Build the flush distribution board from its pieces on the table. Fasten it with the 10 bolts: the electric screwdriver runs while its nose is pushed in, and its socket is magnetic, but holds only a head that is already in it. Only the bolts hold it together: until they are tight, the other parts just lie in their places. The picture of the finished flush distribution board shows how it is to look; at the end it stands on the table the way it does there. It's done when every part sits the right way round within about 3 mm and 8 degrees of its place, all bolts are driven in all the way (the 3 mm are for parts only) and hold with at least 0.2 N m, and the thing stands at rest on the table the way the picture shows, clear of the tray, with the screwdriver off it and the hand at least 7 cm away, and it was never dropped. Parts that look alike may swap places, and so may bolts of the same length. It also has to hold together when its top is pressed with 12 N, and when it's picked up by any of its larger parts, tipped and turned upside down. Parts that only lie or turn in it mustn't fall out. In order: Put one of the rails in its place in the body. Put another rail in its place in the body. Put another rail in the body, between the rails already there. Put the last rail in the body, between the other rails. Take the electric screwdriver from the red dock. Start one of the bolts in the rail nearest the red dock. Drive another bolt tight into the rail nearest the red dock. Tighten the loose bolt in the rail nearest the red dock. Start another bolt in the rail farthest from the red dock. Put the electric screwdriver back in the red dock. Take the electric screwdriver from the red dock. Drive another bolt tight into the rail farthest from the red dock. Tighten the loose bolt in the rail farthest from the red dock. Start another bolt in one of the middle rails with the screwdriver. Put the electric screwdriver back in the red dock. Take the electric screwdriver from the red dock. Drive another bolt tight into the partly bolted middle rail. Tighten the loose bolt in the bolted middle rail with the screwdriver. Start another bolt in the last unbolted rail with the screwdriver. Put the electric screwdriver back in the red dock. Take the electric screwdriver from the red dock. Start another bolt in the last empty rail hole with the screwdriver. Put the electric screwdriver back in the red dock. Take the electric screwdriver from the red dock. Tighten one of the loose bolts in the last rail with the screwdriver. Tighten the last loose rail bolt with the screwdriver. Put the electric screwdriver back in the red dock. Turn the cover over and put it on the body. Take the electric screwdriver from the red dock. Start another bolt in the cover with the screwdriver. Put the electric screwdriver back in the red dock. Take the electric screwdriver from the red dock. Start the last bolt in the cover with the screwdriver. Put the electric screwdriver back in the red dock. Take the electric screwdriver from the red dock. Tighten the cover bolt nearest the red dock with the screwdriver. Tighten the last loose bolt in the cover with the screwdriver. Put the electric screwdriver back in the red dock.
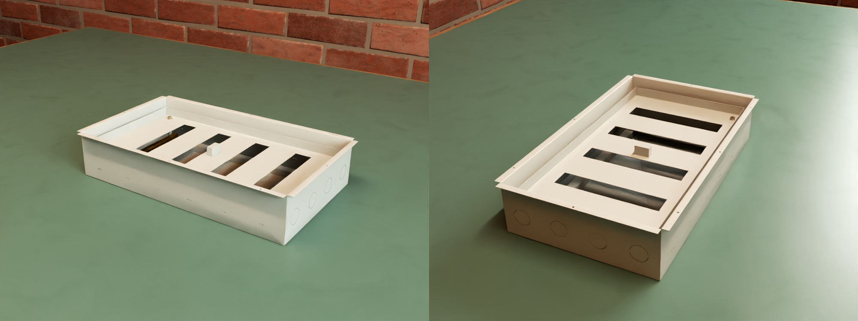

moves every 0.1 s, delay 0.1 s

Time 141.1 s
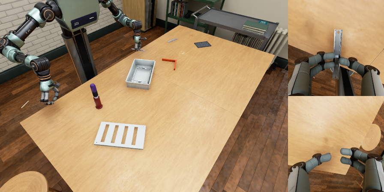C546 R360685416502595468480469407020t500481629i512518631m488518631e293628477 L482708601500600498470498405008t500515629i512490631m488490631e442662669

B495471500
B496478500
B497484500
B499490500
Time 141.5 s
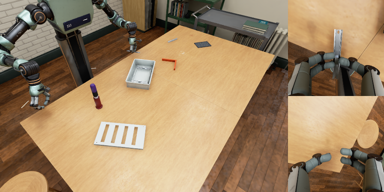C546 R350685408502595468480469407020t500481629i512518631m488518631e283628469 L473708594500600498470498405008t500515629i512490631m488490631e432662661

hold
hold
hold
hold
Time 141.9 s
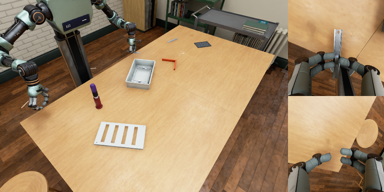C546 R350685407502595468480469407020t500481629i512518631m488518631e281628467 L472708593500600498470498405008t500515629i512490631m488490631e430662659

hold
hold
hold
hold
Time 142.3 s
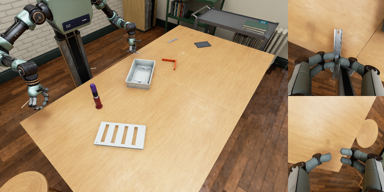C546 R349685407502595468480469407020t500481629i512518631m488518631e281628467 L472708593500600498470498405008t500515629i512490631m488490631e430662659

hold
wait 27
L500499500
L503498496499497500500
L507497491498493501500
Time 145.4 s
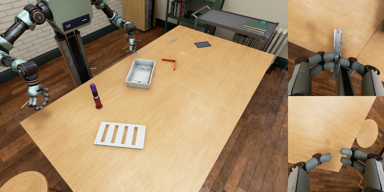C546 R349685407501595468480469407020t500481629i512518631m488518631e281628467 L472708593500600497470498405008t500515629i512490631m488490631e430662659

L512495484496489502500
L517493476494486502500
L522491469493483503500
L524489465494482503500
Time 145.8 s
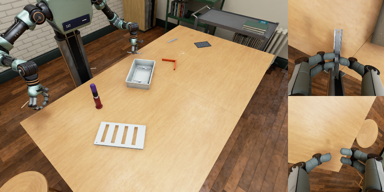C546 R349685407501595468480469407020t500481629i512518631m488518631e281628467 L477706585498600492485492402008t500515629i512490631m488490631e433665652

L524487463494484503500
L522487463494486503500
L520488463496489503500
L518488461497492502500
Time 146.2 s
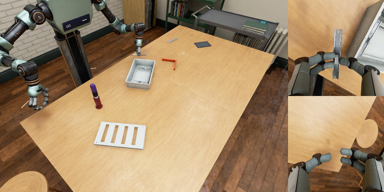C546 R349685407501595468480469407020t500481629i512518631m488518631e281628467 L488701569496598482510483402008t500515629i512490631m488490631e439669633

L515490459498495501500
L513491457
L509494456501504499500
L505498457504509498500
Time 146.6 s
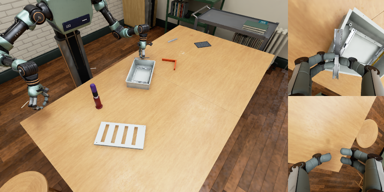C546 R349685407501595468480469407020t500481629i512518631m488518631e281628467 L495697550494598479519480404008t500515629i512490631m488490631e443668610

L500503458506513496500
L496506461508516494500
L493508468508518494500
L493508477507516495500
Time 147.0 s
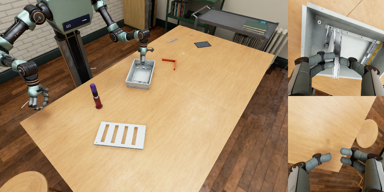C546 R349685407501595468480469407020t500481629i512518631m488518631e281628467 L495698531496599489499489401007t500514629i512490631m488490631e440663586

L494507486505512496500i500504498
L496503494503507497500
L498501498501504499500
Lm500504498
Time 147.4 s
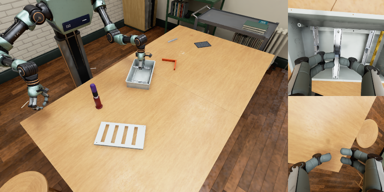C546 R349685407502595468480469407020t500481629i512518631m488518631e281627467 L493702524501600498480498402007t500514629i512490631m488490631e436660578

L500499502500500500500
L500499502
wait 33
L500500502
L501502503
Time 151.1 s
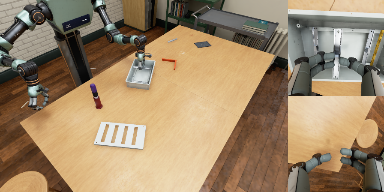C546 R349685407502595468480469407020t500481629i512518631m488518631e281627467 L493702524501600498479498402007t500514629i512490631m488490631e436660577

L502505504501499500500
L503510506
L504514506501500499500
L503518505501500499500
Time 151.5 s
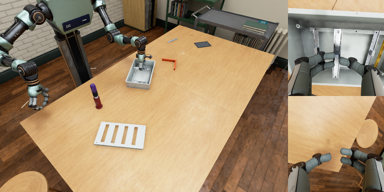C546 R349685407502595468480469407020t500481629i512518631m488518631e281627467 L494705525501600500480500402007t500514629i512490631m488490631e436660578

L502519503
L501516502
L500512502500500500500
L499507501
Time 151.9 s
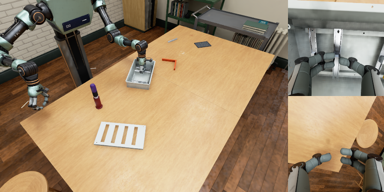C546 R349685407502595468480469407020t500481629i512518631m488518631e281627467 L495713526501600501480501402007t500514629i512490630m488490630e436661579

L499503501
hold
L500499501
hold
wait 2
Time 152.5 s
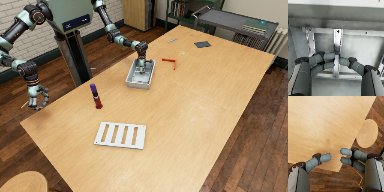C546 R349685407502595468480469407020t500481629i512518631m488518631e281627467 L495715526501600501480501402007t500514629i512490630m488490630e436661579

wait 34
L499500502
L499501502
L500502502
L500502501
L500501501
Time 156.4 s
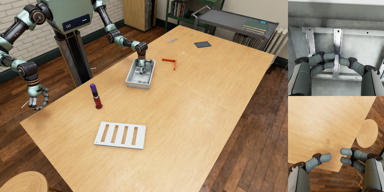C546 R349685407502595468480469407020t500481629i512518631m488518631e281627467 L494716526501600501480501402007t500514629i512490630m488490630e436661580

Lt500496498
hold
Lt500498499i500502499m500502499
Lt500500499i500501500m500501500
Lt500502500i500498500m500498500
Lt500503500i500497500m500497500
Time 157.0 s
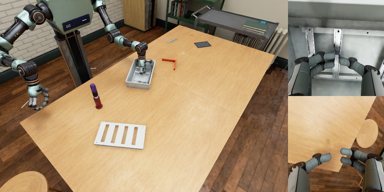C546 R349685407502595468480469407020t500481629i512518631m488518631e281628467 L494716526501600501480501402008t500515629i512490630m488490630e436661579

hold
hold
Lt500502500i500495500m500495500
Li500495500m500495500
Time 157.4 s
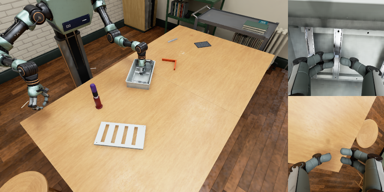C546 R349685407502595468480469407020t500481629i512518631m488518631e281628467 L494716526501600501480501402013t500517629i512487630m488487630e436661580

hold
hold
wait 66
L499496501
L499491501
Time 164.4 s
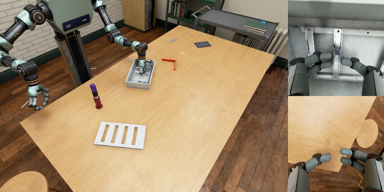C546 R349685407502595468480469407020t500481629i512518631m488518631e281628467 L494716526501600501480501402019t500519629i512483631m488483630e436661580

L500484501
L500476502499500499500
L500469502498500498500
L499467502496500496500
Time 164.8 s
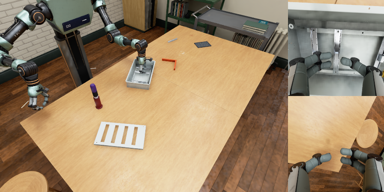C546 R349685407502595468480469407020t500481629i512518631m488518631e281628467 L495710526502600500480500402019t500519629i512483631m488483630e436661579

L499469502494500494500
L499475502494500494500
L499485502495500495500
L500492502496500496500
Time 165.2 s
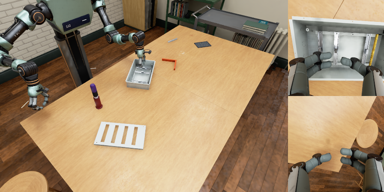C546 R349685407502595468480469407020t500481629i512518631m488518631e281628467 L494697526510599492480494402019t500519629i512483631m488483630e433664581

L500496501
hold
hold
hold
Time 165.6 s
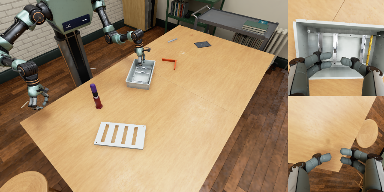C546 R349685407501595468480469407020t500481629i512518631m488518631e281628467 L494694526513598489480492402019t500519629i512483631m488483630e431665581

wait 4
B501503500
B504512500
B509526500
B514539500
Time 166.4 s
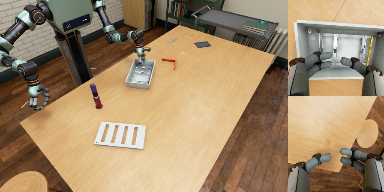C546 R350685408502595468480469407020t500481629i512518631m488518631e283628468 L495694527514598489479492402019t500519629i512483631m488483630e433665583

L505502504499500500500 B518548500
L503501503 B520553500
B520553500
B518549500
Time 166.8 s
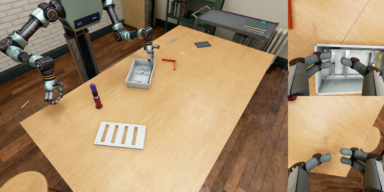C546 R370684419501595468480469407020t500481629i512518631m488518631e301628479 L516695538514598489480492402019t500519629i512483631m488483630e452665593

B514540500
B510530500
B506515500
hold
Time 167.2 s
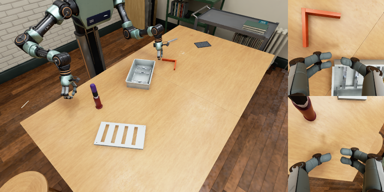C546 R388684429501595468480468407020t500481629i512518631m488518631e318627488 L533695548514598488479491403019t500519629i512483631m488483630e468665603

hold
hold
hold
hold
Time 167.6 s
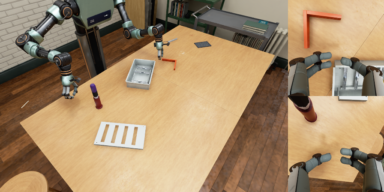C546 R387685428502595468480469407020t500481629i512518631m488518631e319627489 L532694547514598489479492403019t500519629i512483631m488483630e469665603

hold
hold
hold
hold
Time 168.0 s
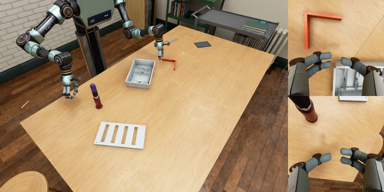C546 R388685429501595468480469407020t500481629i512518631m488518631e319628489 L533695548514598489479492402019t500519629i512483631m488483630e470665603

hold
hold
hold
hold
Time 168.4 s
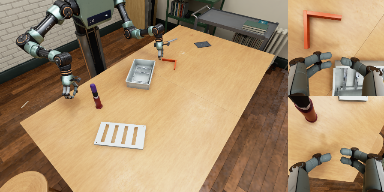C546 R388685429501595468480469407020t500481629i512518631m488518631e319628489 L533695548514598489479492403019t500519629i512483631m488483630e470665603

hold
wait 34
L501500502
L503501506500499500500
L507503513500498500500
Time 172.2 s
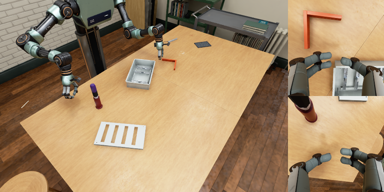C546 R388685429502595468480469407020t500481629i512518631m488518631e319628489 L533695548514598489479492403019t500519629i512483631m488483630e470665603

L513507521500496500500
L517510529500495499500i500499500m500499500
L521511536499494499500
L523511541499493500500t500501500
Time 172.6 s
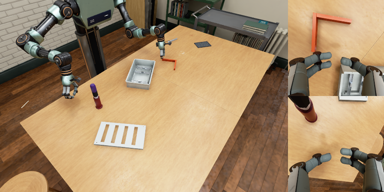C546 R388685429502595468480469407020t500481629i512518631m488518631e319628489 L538698556515598490485492401019t500519629i512482631m488482630e473667610

L522512543500493500500m500499500
L521512544501493500500i500499500m500499500
L519510545501493500500
L518508545500494500500t500501500i500499500m500499500
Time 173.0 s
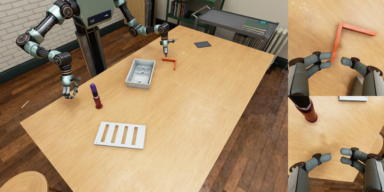C546 R388685429502595468480469407020t500481629i512518631m488518631e319628489 L548703574516598492495492400021t500520629i512482631m488481631e480668627

L517508545500494501500i500499500
L516507547500493501500t500502500i500499500m500499500
L514506547501493502500i500499500m500499500
L513505547501493502500i500499500m500499500
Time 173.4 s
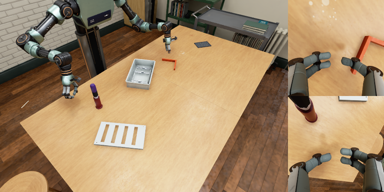C546 R388685429502595468480469407020t500481629i512518631m488518631e319628489 L556707594516599493506493400023t500521629i512480631m488480631e486666645

L513504548500492502500i500499500m500499500
L511503548500492503500i500499500m500499500
L509501549501491503500
L508500549501490503500
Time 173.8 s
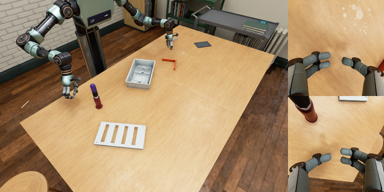C546 R388685429502595468480469407020t500481629i512518631m488518631e319628489 L562710615512599496517494402025t500522629i512479631m488479631e490659662

L508499549500489504500
L508498549499488504500
L507496549499487504500
L505495547500486504500
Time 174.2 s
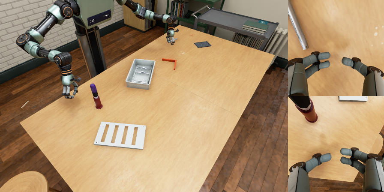C546 R388685429502595468480469407020t500481629i512518631m488518631e319628489 L566710636507600498534495406026t500522629i512479631m488479631e493648676

L504495541500487503500
L503495534499489502500
L502495525500491502500
L501497515500494501500
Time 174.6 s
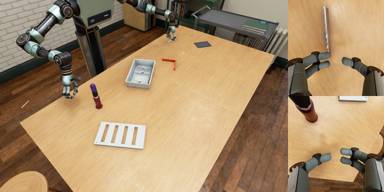C546 R388685429501595468480469407020t500481629i512518631m488518631e319628489 L568708654503600498552497414026t500522629i512479631m488479631e494638685

L500499506
L499499502
hold
hold
hold
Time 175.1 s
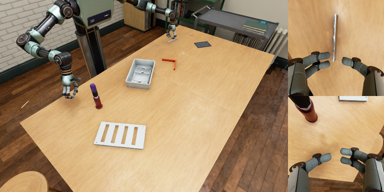C546 R388685429501595468480469407020t500481629i512518631m488518631e319628489 L568707658502600498556497417026t500522629i512479631m488479631e494636686

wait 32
L499503500
L499509500
L499515500500499500500
L500518501
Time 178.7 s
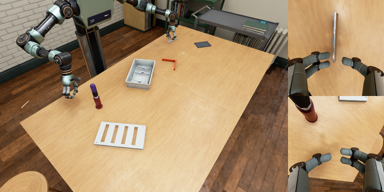C546 R388685429501595468480469407020t500481629i512518631m488518631e319628489 L568710658502600498556497417026t500522629i512479631m488479631e494638685

L500517499
L501512498
L502506497
L503502495
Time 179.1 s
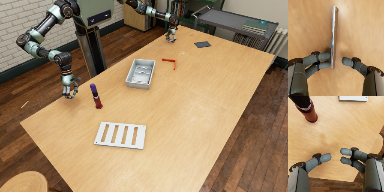C546 R388685429501595468480469407020t500481629i512518631m488518631e319628489 L569717658502600498557497418026t500522629i512479631m488479631e494643681

L504499494
L504497494
L504494496
L503489500
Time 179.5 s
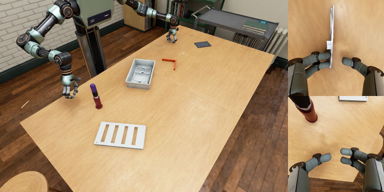C546 R388685429501595468480469407020t500481629i512518631m488518631e319628489 L571717655502600498557498418026t500522629i512479631m488479631e495645677

L506486506
L511486513
L512488516
L510491515
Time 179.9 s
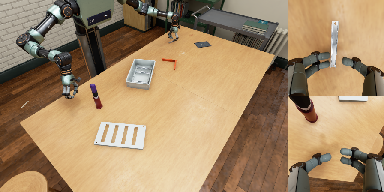C546 R388685429501595468480469407020t500481629i512518631m488518631e319628489 L575712658502600498557497418026t500522629i512479631m488479631e497642677

L506494510
hold
hold
L499499501
hold
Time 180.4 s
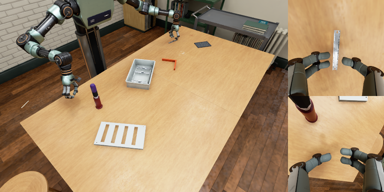C546 R388685429501595468480469407020t500481629i512518631m488518631e319628489 L577710662502600498557498418026t500522629i512479631m488479631e499641676

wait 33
L499502500
L499506500
L499511500
L499514500
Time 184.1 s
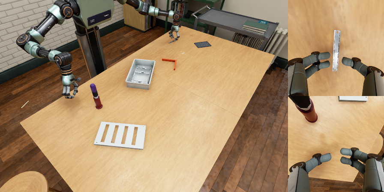C546 R388685429501595468480469407020t500481629i512518631m488518631e319628489 L577712662502600498557498418026t500522629i512479631m488479631e499641675

L499514500
L499512500
L499507501
L499503501
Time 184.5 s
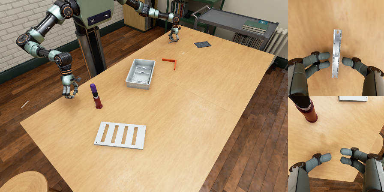C546 R388685429501595468480469407020t500481629i512518631m488518631e319628489 L577718661502600498557498418026t500522629i512479631m488479631e499644672

hold
hold
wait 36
L499500500
L499501500t500496501i500505500m500504500
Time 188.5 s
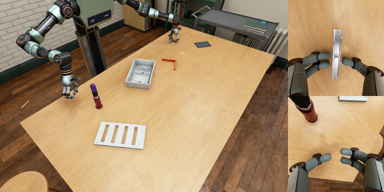C546 R388685429501595468480469407020t500481629i512518631m488518631e319628489 L577718662502600498557498418026t500522629i512479631m488479631e499644672

Lt500495501m500505500
Lt500495500i500505500m500505500
Lt500496500i500505500m500505500
Li500505500m500505500
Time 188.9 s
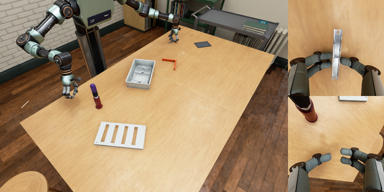C546 R388685429501595468480469407020t500481629i512518631m488518631e319628489 L577719662502600498557498418016t500517630i512484631m488483631e499644672

Lt500498500i500505500m500505500
Lt500497500i500505500m500505500
Lt500500499i500501499m500501499
Lt500498498i500502498m500502498
